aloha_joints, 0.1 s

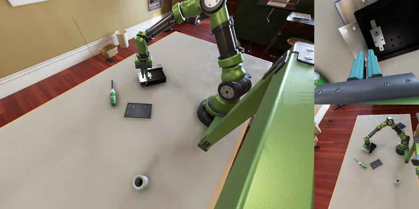R joints 17 38 33 95 -42 63 -126, 459 59 71, 4 0 -100, -70 -71 -2, 10. Camera 28 444 537, 38 -45 -81, -76 -65 0
[0.290, 0.663, 0.582, 1.649, -0.741, 1.096, -2.200, 0.11]

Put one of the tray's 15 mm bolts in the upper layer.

[0.269, 0.623, 0.577, 1.674, -0.755, 1.093, -2.166, 0.11]
